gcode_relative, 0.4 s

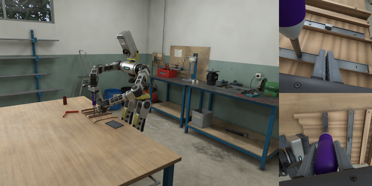R 498 52 187, 1 0 -100, 18 -98 0, 33. L 446 54 51, 0 -79 -62, -100 -1 0, 3. Base. Camera 1187 1719 708, -57 -78 -25, -81 58 3

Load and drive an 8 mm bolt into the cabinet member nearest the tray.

T1 G91 G1 X0.0 Y0.1 Z-3.2 A0.0 B0.0 C0.0 S23.7
T2 G91 G1 X0.0 Y0.0 Z0.0 A0.0 B0.0 C0.0 S6.6
